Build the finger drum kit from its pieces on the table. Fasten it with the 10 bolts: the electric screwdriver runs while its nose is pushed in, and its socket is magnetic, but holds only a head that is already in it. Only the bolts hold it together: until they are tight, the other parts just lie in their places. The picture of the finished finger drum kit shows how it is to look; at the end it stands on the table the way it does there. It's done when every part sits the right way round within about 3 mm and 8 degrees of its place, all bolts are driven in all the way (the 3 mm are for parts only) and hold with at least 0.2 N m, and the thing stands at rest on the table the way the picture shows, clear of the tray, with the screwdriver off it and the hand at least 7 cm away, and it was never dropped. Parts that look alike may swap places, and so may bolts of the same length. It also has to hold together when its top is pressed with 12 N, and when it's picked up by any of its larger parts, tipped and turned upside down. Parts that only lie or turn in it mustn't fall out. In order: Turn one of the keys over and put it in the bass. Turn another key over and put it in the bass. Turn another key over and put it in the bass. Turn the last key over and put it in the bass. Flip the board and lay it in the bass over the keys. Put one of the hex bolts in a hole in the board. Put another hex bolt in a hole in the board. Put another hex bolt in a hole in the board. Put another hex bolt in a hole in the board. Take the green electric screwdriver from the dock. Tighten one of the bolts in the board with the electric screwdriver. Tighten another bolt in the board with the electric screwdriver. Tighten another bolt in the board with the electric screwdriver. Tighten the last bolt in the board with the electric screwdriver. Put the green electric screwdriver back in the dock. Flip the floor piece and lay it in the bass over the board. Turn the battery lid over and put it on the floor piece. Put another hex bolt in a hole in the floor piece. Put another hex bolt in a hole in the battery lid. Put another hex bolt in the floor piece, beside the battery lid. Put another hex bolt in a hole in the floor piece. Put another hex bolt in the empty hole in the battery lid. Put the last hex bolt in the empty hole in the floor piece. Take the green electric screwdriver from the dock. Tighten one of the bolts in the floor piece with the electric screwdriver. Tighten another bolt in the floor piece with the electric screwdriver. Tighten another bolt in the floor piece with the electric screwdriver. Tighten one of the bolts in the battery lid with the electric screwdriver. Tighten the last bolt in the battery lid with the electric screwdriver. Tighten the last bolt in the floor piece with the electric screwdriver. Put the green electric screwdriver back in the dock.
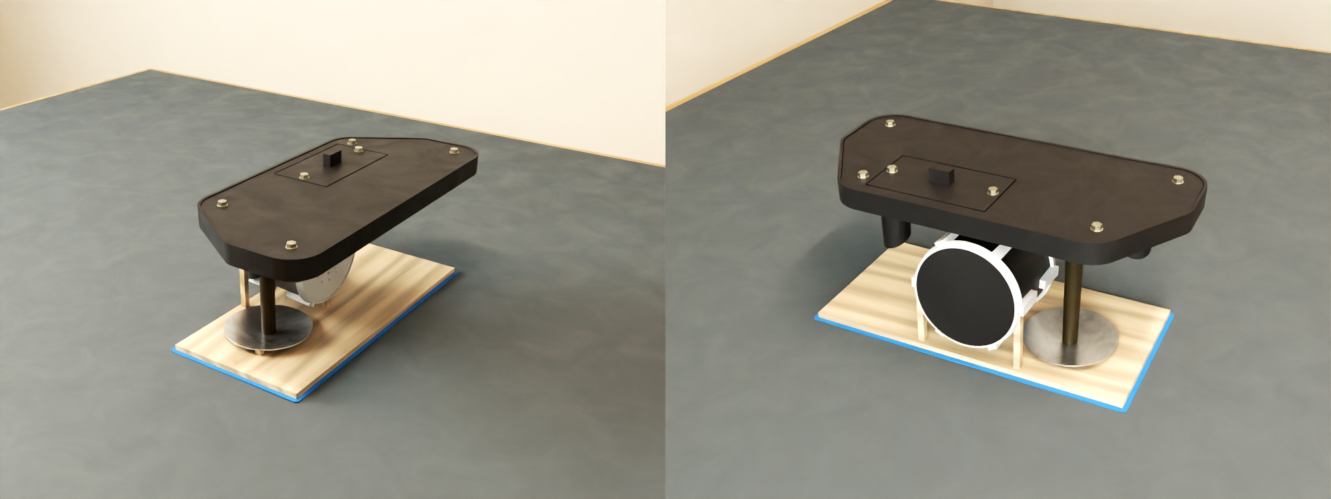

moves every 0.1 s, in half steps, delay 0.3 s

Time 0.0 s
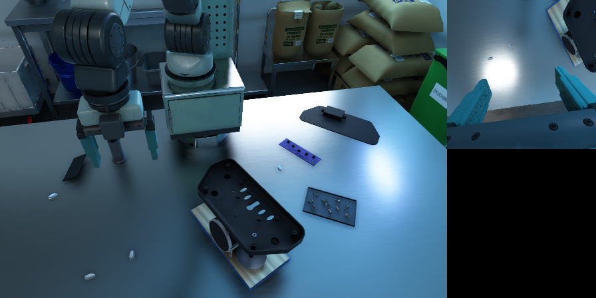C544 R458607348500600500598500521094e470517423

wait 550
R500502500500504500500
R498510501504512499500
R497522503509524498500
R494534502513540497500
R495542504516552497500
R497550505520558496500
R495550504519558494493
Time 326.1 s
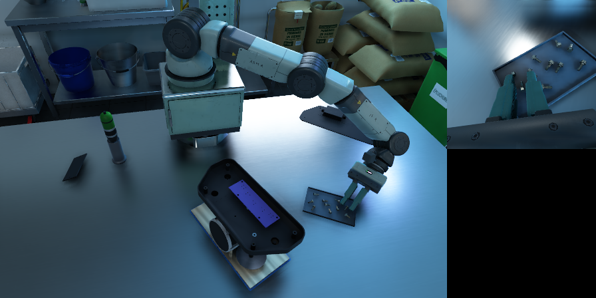C544 R595688380443557441428500569011e562612437

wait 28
R500486500
R499470498
R486450493506502495500
R471434488512502490500
R461420486515504484500
R453416485517504483500
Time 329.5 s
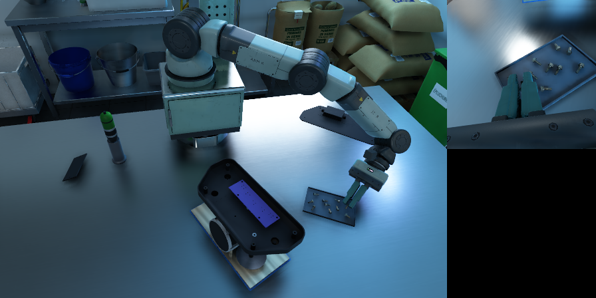C544 R595685380443557441428500569008e563608437

R452416483517504483500
R455418484517504483500
R453418485517504483500
R449422483520504483500
R442426478522504479500
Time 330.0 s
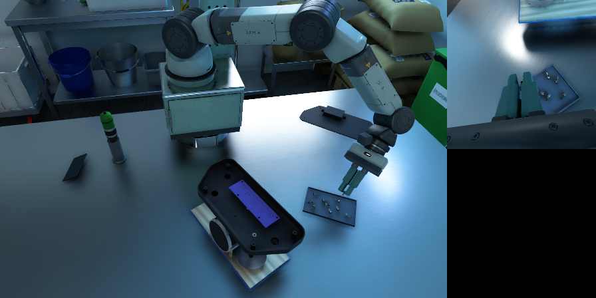C544 R585664376451572450430501571008e555570427

R437434475523506475500
R429448471526506472500
R424466470528506471500
R422486469528506468500
R420504471530506467500
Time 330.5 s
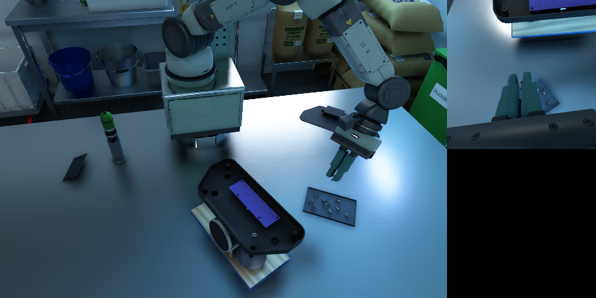C544 R570644371465588467432501574008e533542420

R416516466530506464500e380494442
R419526464528506465500
R416536463528506465500
R419542466527504467500
R427542470524504469500
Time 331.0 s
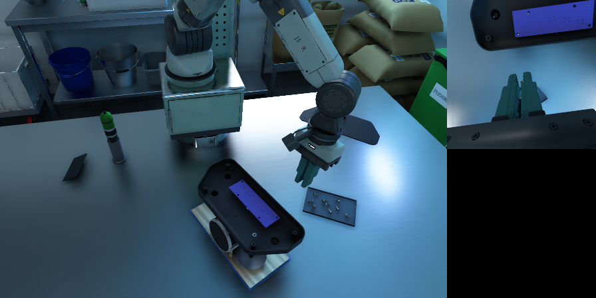C544 R549641363492599493437500577008e504532408

R435540473522506471500
R453536482516504479500
R472530489508502488500
R488518495
hold
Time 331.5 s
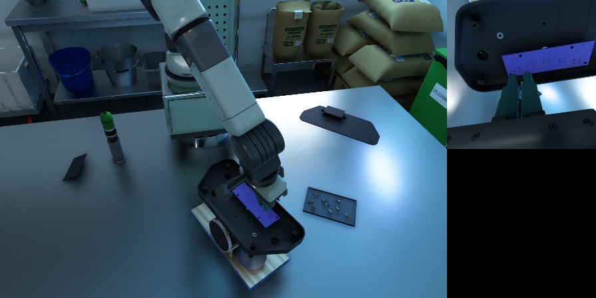C544 R528651354522596517441500580008e473544392

hold
hold
hold
hold
hold
hold
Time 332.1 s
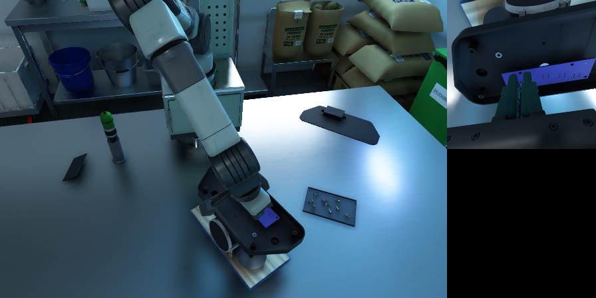C544 R524655352528594520441500581008e468549390

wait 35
R500502500
R500506500
R502510499
R502512499502500499500
R499512498
R499512498
R499510498
R500506500
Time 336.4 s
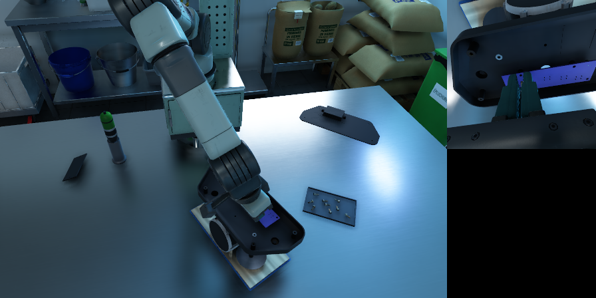C544 R524657352528594521441500581008e468550389

R500504500
R500504500
R500504500
hold
R500502500
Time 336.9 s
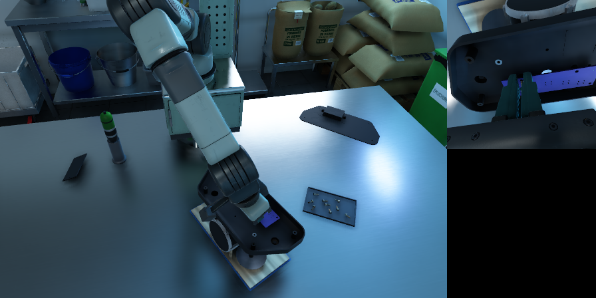C544 R524659352528594521441500581008e468552388

R500504500
R500506500
R500506500
R501504502
R501504502
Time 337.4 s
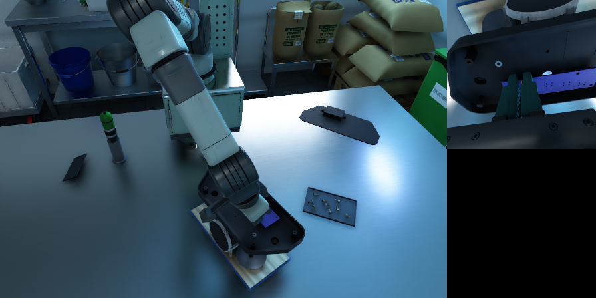C544 R524660352528594521441500581008e468553388

hold
R500504500
hold
hold
hold
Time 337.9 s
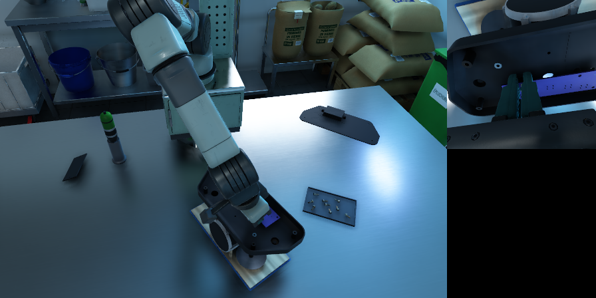C544 R525661352528594521441500581008e468553387

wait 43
R500502500500500500515
R500502500500500500505
hold
hold
hold
R500486500
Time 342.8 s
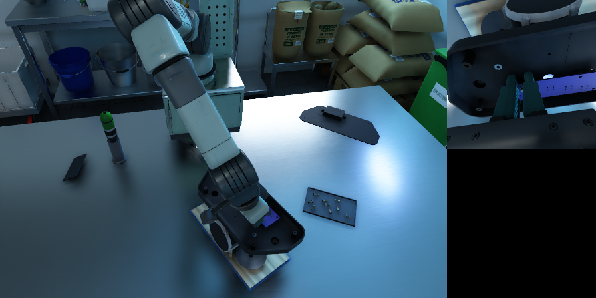C544 R524662352528594521441500581013e468554387

R500466500
R520462514489498512500
R547470534478494529500
R564480548471490540500
R568488552465490543500
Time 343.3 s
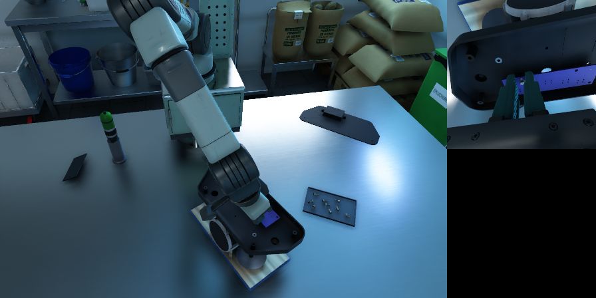C544 R525658352527594520441500581013e468552388

R572492554464490544500e653460575
R577492553462490542500
R575500552462490542500
R577510553461490541500
R573528548464490538500
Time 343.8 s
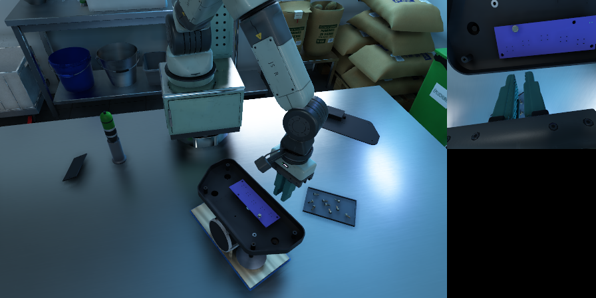C544 R542654365490599491434500576013e502536404

R572546544464490535500
R562560539466492531500
R556566539471492527500
R551570538474494525500
R545570535475494524500
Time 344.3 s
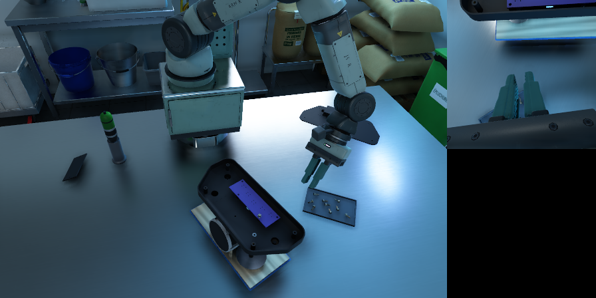C544 R562661378460581458428500569013e539545424

R536556527479494518500
R526540518485496513500
R515522511492498506500
R505510506
hold
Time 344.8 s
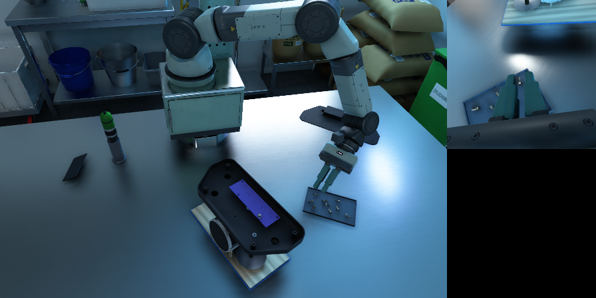C544 R574677387448560439424500565013e561573438

R500500500
hold
hold
hold
hold
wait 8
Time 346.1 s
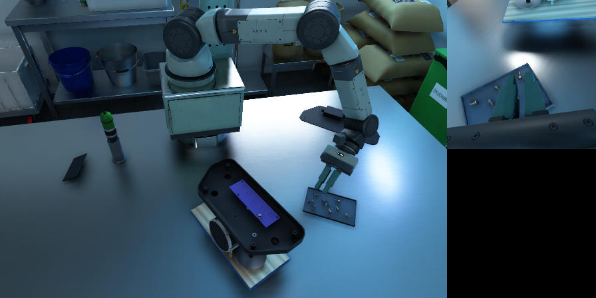C544 R575679388447558438424500564013e563578440

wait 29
R498504494
R491512484
R484520472
R479526466
R480526470
R489522481
R494520490
R497516497
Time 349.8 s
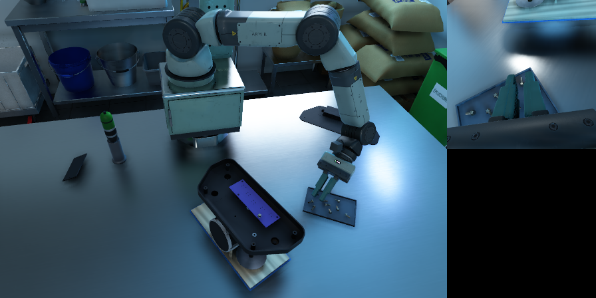C544 R572683383447558438424500565013e563581437

R499512498
hold
hold
hold
hold
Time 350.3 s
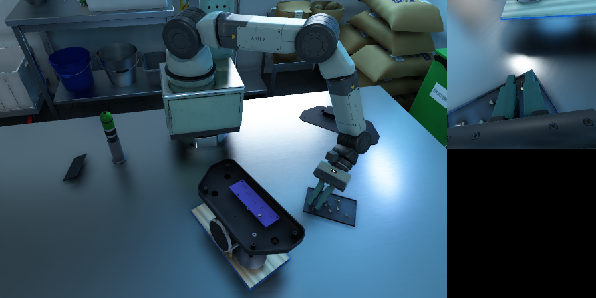C544 R570688380447557438424500565013e563585436

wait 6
R500500500
R500498500500500500487
R500496500
hold
hold
hold
hold
hold
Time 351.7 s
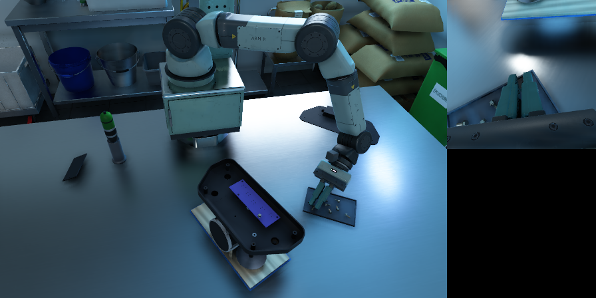C544 R571688380447558437424500564008e562585436

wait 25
R500490500
R499476498
R489454496505502496500
R476434494511504491500
R468420493515504487500
R461412494518504484500
R459412495520504483500
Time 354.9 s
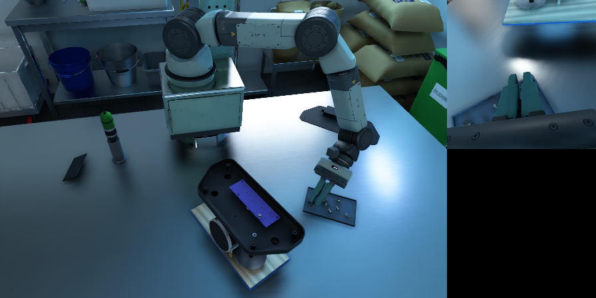C544 R570682379448559438424500565008e561579435

R458414497518506484500
R455412494520506483500
R453416490523506481500
R448426489525506476500
R441432490526508472500
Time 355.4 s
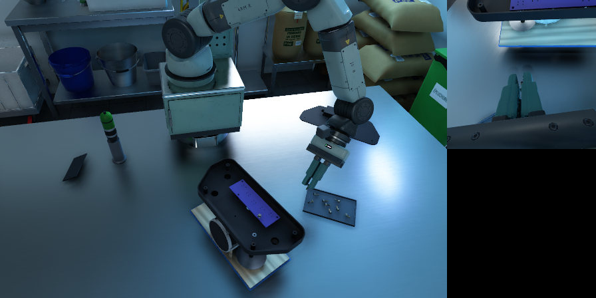C544 R559660378455575451426500567008e545548430

R431452490531508468500
R423476489536510465500
R416502487537510460500
R415520486538510458500
R418534483536510459500
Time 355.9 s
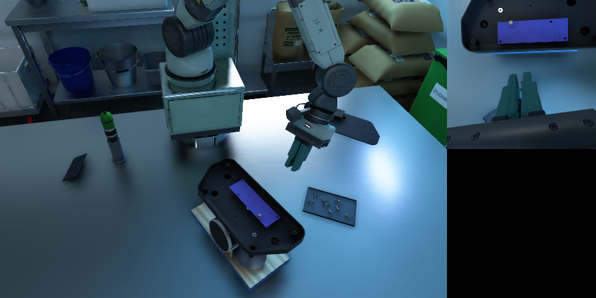C544 R544641376473593473431501572008e516526424

R422544482533510462500
R426548484531508463500
R434548488526508465500
R453542490518506474500
R472534495511502485500e453538472
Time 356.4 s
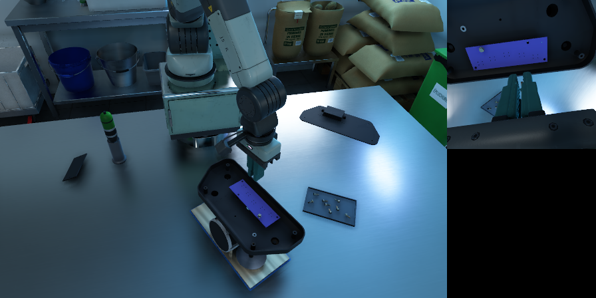C544 R522646372508599507438500578008e483526409

R489520499
R496508498
hold
hold
hold
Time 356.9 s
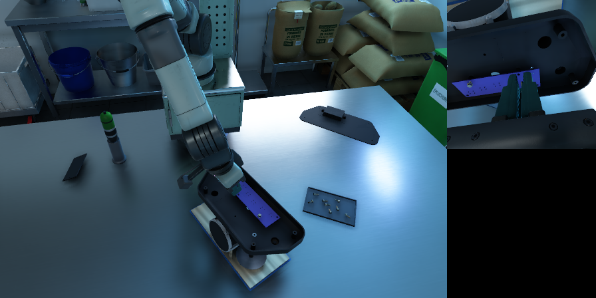C544 R511656370529594521441500581008e463538399

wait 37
R500502500
R502506499502502499500
R503508497
R503510497
R503510497
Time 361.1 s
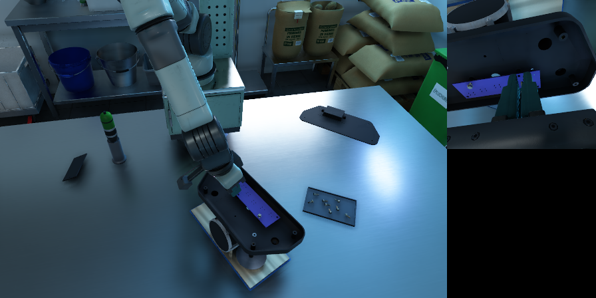C544 R511656370528594521441500581008e463538398

R503508497
R502506499
R500506500
R500504500
R500504500
